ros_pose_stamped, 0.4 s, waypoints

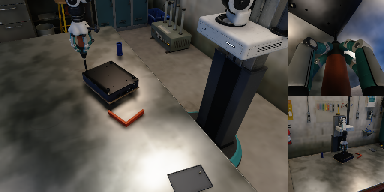R 723 -327 225, 2 0 -100, 100 -8 2, 30, tips 0 -24 145, 22 -7 146, 13 18 146, -13 18 146, -22 -7 146. Base. Camera 874 729 773, -34 -68 -65, -90 43 2
pose: {position: {x: 0.7234, y: -0.3266, z: 0.2246}, orientation: {x: 0.735, y: 0.677, z: 0.006, w: 0.008}}
gripper: {position: 0.0295}
thumb: {thumb_x: 0.0000, thumb_y: -0.0238, thumb_z: 0.1452}
index: {index_x: 0.0222, index_y: -0.0068, index_z: 0.1462}
middle: {middle_x: 0.0127, middle_y: 0.0182, middle_z: 0.1458}
ring: {ring_x: -0.0132, ring_y: 0.0179, ring_z: 0.1457}
little: {little_x: -0.0223, little_y: -0.0069, little_z: 0.1463}
base: {forward: 0.0000, left: 0.0000, turn_left: 0.000}

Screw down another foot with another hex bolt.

pose: {position: {x: 0.7234, y: -0.3267, z: 0.2259}, orientation: {x: 0.735, y: 0.677, z: 0.006, w: 0.008}}
gripper: {position: 0.0147}
thumb: {thumb_x: 0.0010, thumb_y: 0.0002, thumb_z: 0.1291}
index: {index_x: -0.0058, index_y: 0.0002, index_z: 0.1282}
middle: {middle_x: -0.0039, middle_y: -0.0051, middle_z: 0.1287}
ring: {ring_x: 0.0048, ring_y: -0.0082, ring_z: 0.1256}
little: {little_x: 0.0077, little_y: -0.0009, little_z: 0.1272}
